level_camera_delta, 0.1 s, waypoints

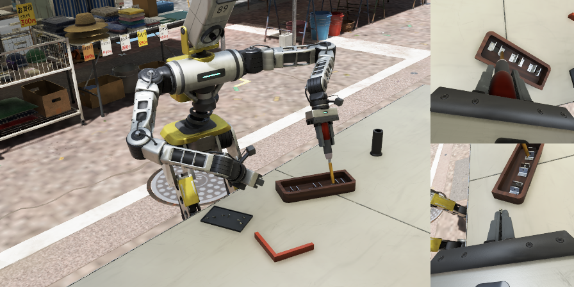R 97 834 1412, 57 62 54, 69 -1 -72, 2. L 352 779 1568, 11 87 -48, -89 -13 -44, 35. Base. Camera 930, -3 43 90, 100 6 0

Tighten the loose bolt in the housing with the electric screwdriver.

R500500499500500500502 L504488483509501502490 B500500500
